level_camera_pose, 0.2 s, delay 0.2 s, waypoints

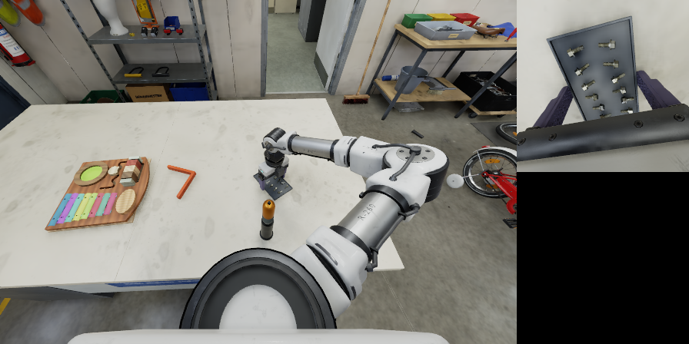R 59 647 460, 1 100 0, 81 -1 58, 96. Base. Head 0 52. Camera 661, 0 79 62, 100 0 0
R515662365501600500581499558096 B500500500 E500500

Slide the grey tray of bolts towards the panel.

R513661365501600500583499556086 E495500
